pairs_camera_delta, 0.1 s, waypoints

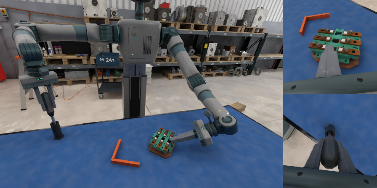R -455 63 630, -3 90 44, -70 29 -65, 31. L 162 235 648, -89 37 28, 10 -42 90, 0. Base. Camera 551, 4 -90 -44

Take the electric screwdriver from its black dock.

R: position x=+17 y=-54 z=-27 rotation rx=+0.0 ry=+0.0 rz=+0.2 grip=-10 | L: position x=+0 y=+4 z=+3 rotation rx=+0.3 ry=+0.3 rz=-0.5 | base forward=+0 left=+0 turn_left=+0.0
